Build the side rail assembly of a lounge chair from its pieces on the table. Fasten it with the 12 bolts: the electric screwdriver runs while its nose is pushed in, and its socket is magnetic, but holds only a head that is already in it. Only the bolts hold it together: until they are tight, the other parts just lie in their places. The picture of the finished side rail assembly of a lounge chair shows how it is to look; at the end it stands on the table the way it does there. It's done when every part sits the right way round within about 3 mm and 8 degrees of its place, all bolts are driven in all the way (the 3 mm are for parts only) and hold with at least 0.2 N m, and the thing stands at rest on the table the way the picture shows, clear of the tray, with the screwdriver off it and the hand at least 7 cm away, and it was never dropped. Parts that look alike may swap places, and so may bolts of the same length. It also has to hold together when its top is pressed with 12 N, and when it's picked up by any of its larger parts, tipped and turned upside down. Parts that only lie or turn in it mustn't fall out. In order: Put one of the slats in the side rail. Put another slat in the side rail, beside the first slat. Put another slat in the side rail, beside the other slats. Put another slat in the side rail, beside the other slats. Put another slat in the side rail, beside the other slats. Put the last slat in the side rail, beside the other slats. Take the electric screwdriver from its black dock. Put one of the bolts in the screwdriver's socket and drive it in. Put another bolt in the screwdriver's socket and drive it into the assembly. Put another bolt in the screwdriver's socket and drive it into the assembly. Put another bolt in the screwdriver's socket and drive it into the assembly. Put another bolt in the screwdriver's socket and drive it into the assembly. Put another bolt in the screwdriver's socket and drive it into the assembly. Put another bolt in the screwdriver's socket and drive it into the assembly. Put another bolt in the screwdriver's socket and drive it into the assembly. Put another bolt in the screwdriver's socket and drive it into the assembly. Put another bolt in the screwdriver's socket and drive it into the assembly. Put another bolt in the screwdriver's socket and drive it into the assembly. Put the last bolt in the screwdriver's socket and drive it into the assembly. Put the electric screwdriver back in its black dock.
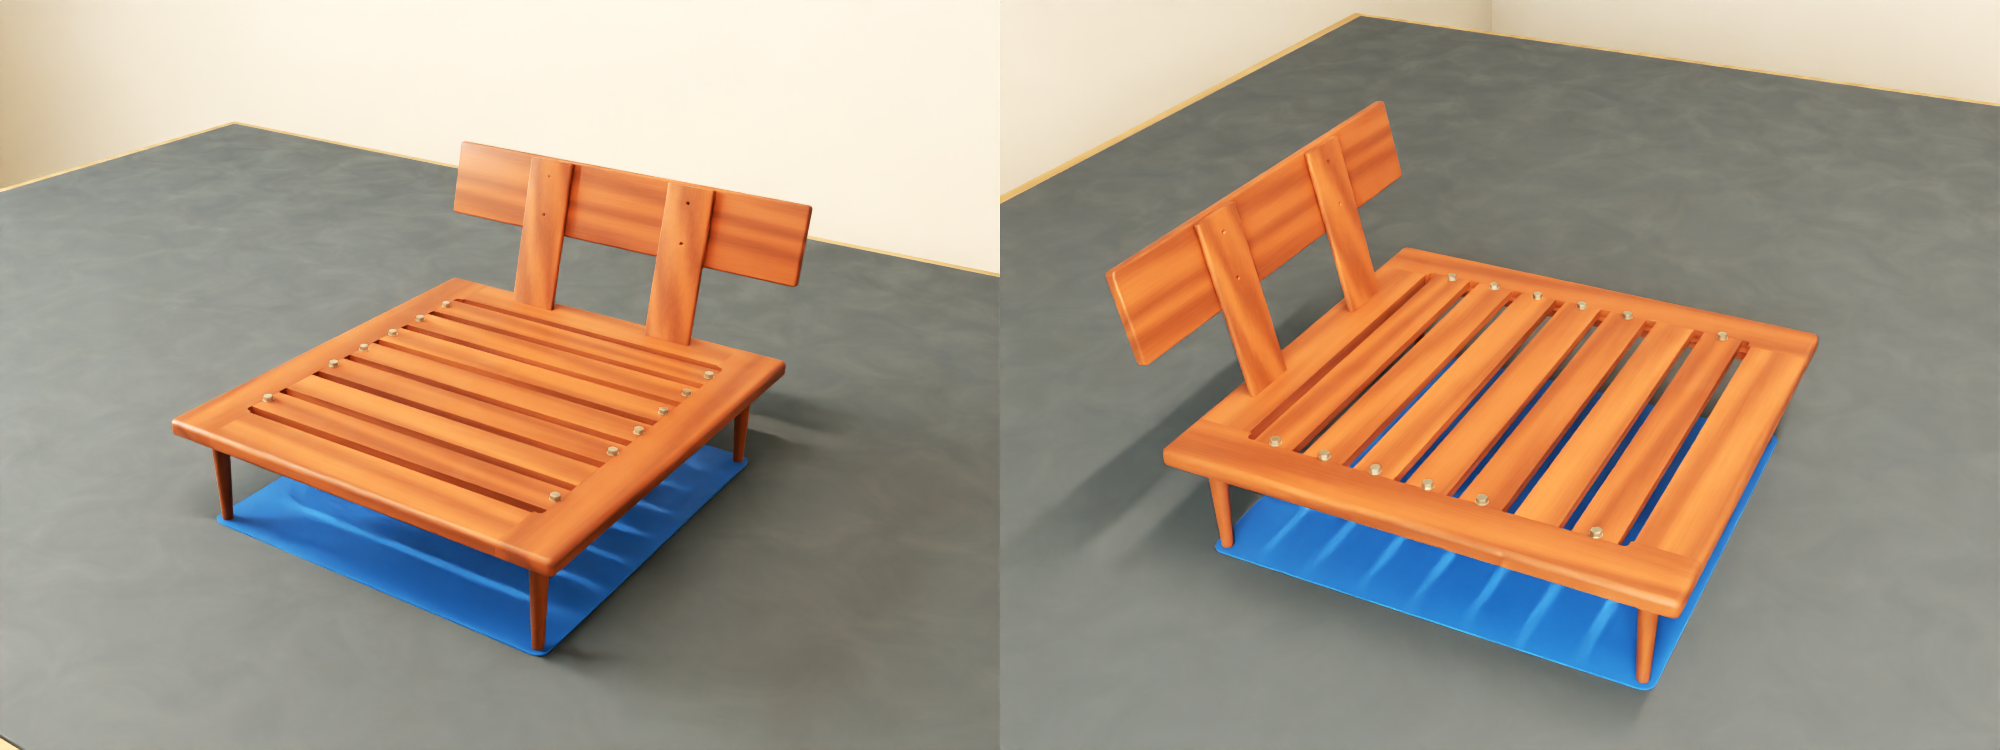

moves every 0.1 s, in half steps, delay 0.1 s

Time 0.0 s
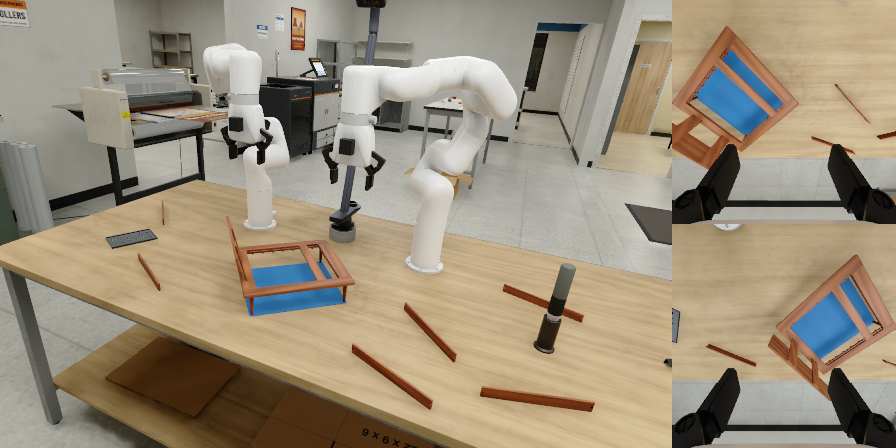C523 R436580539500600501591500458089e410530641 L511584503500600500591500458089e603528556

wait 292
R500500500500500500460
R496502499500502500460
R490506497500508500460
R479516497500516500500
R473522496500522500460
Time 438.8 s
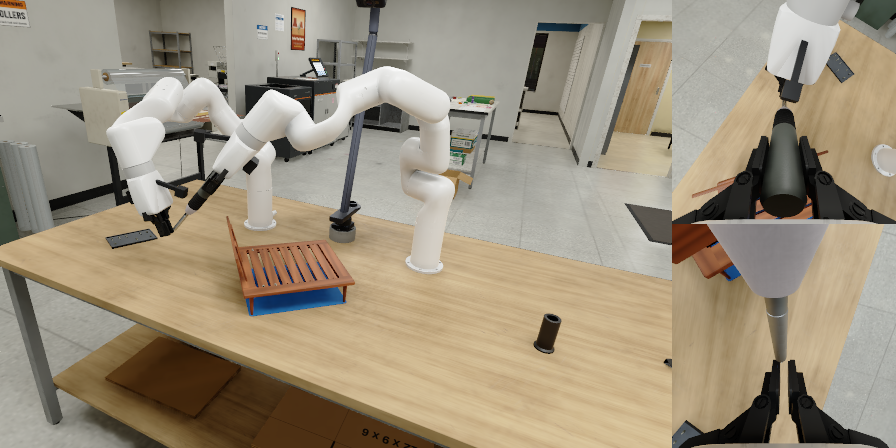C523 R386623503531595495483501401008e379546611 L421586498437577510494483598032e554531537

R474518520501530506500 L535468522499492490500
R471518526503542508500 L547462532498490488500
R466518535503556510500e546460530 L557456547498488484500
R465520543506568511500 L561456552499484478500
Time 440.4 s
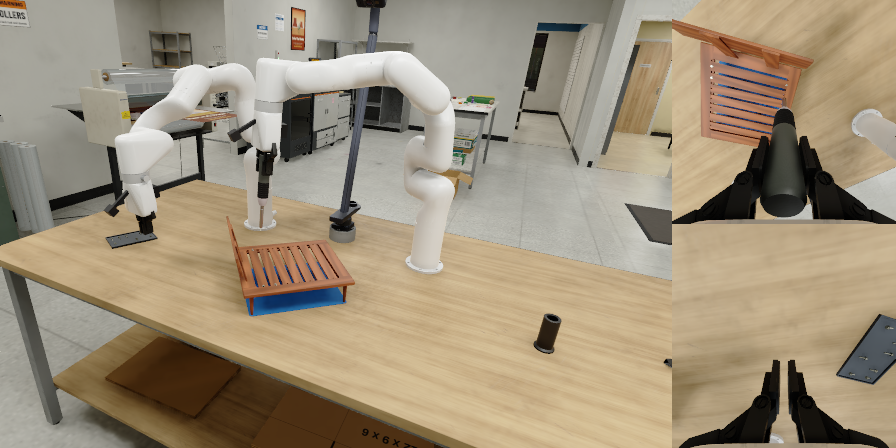C523 R354639541505600505422501562008e405529616 L450585531494600498446498584032e559528547

R465520553508584487500 L494538503
R467520553506582485500e477510511 L498526500500498498500
R464518551504582485500 L498514498
R462518551502584484500 L498508498
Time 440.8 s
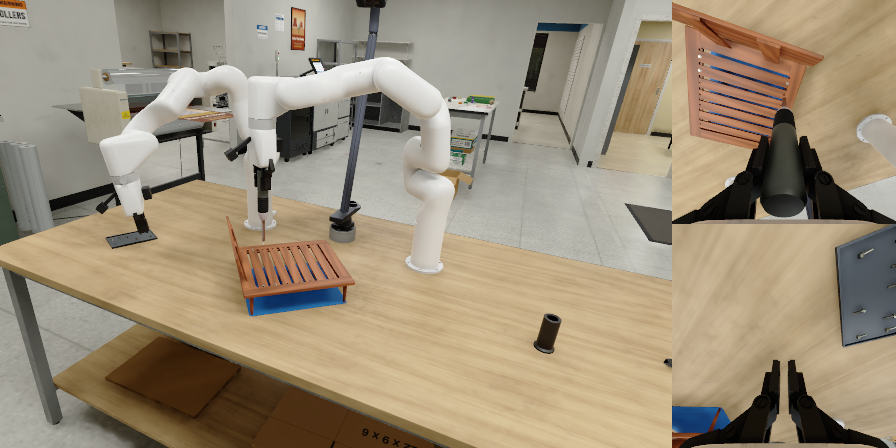C523 R347644552518598504473500596008e399531618 L448595531500600499442500582032e554530545

R464520549498580484500
R462520551496578486500e489506522
R467522543496570488500
R469526538495562491500
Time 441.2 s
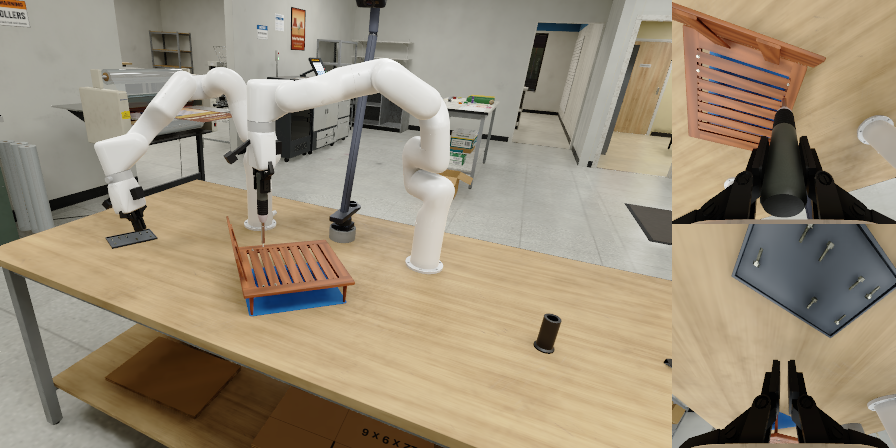C523 R339648563528595489535500594008e395533623 L448597531500600499442501582032e554530544

R476528529495548493500
R481528523495536495500
R489524511496522497500
R495524509498512498500e490506501
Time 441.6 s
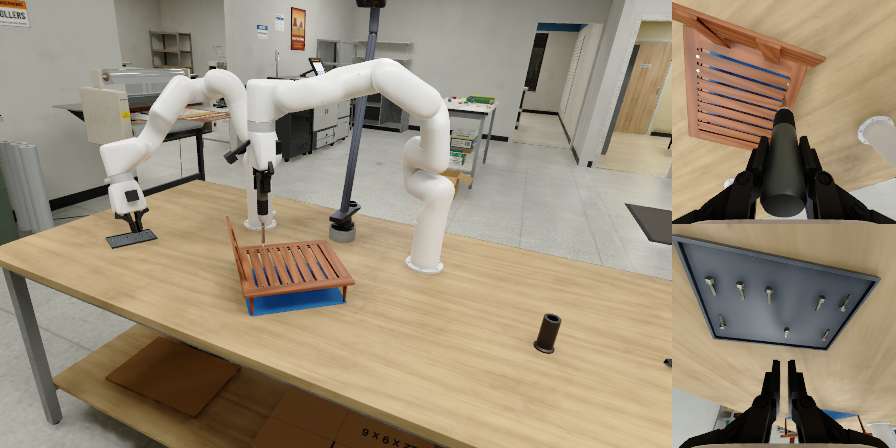C523 R333653570528593476567499574008e392535627 L448597531500600499442501582032e554530544

R498516500
R502510498500500502500
R498504502
R502502500500500500500
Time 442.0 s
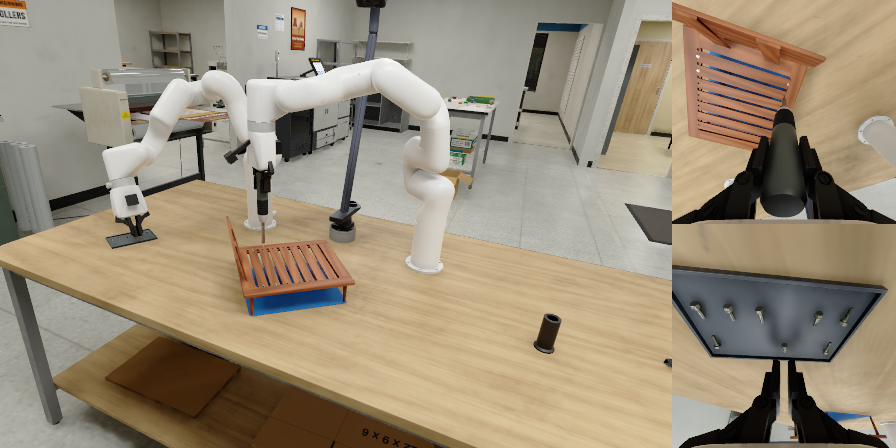C523 R332657571527593473571500570008e390537628 L448596531500600499442501582032e554530544

hold
hold
hold
hold
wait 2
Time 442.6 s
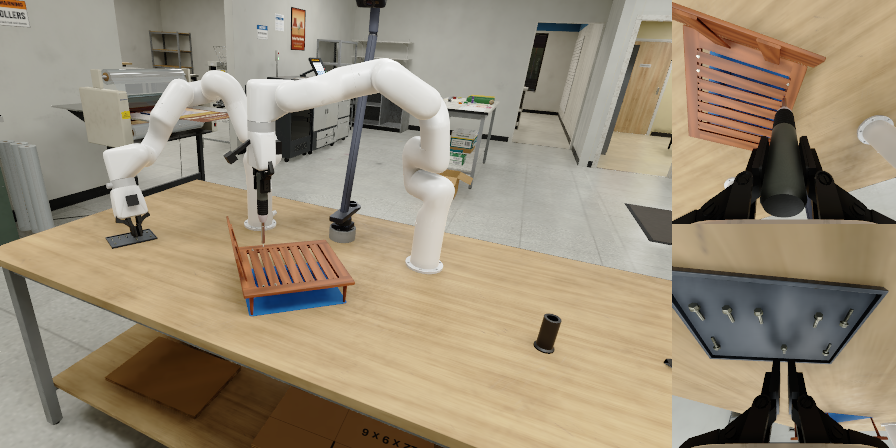C523 R332658571527593473571500570008e390537628 L448596531500600499442501582032e554530544

hold
hold
hold
hold
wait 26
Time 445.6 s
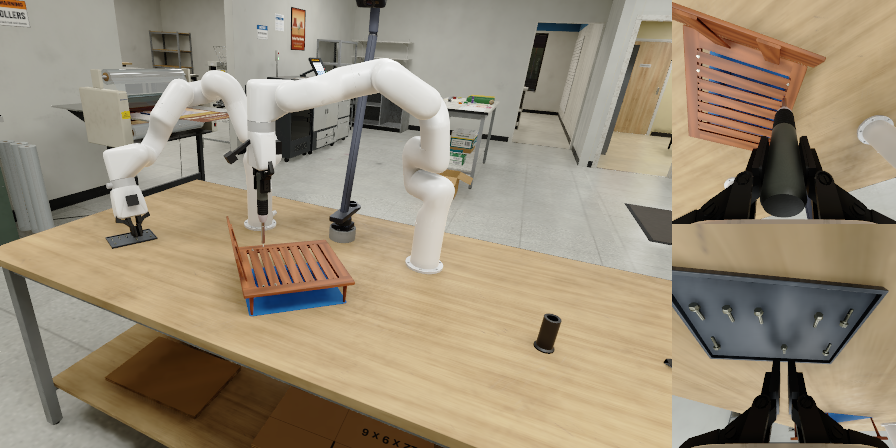C523 R332658571527593473571500570008e390537628 L448596531500600499442501582032e554530544

hold
hold
hold
hold
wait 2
